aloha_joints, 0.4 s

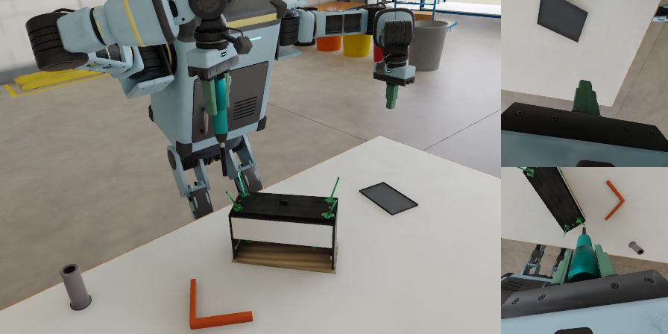R joints 137 49 -96 106 -67 101 33, 435 -240 415, -2 -2 -100, 42 -91 1, 36. L joints 100 74 -80 119 -91 93 -45, 400 370 243, 0 0 -100, -100 0 0, 0. Torso joints 468. Base. Camera 1165 -645 716, -74 48 -48, 57 82 -7
[1.752, 1.287, -1.392, 2.080, -1.586, 1.631, -0.783, 0.00, 2.387, 0.848, -1.669, 1.850, -1.174, 1.761, 0.584, 0.33, 0.468, 0.000, 0.000, 0.000]

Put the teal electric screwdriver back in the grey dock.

[1.750, 1.288, -1.393, 2.077, -1.587, 1.628, -0.788, 0.00, 2.388, 0.845, -1.667, 1.849, -1.171, 1.761, 0.588, 0.00, 0.468, -0.014, -0.028, -0.173]
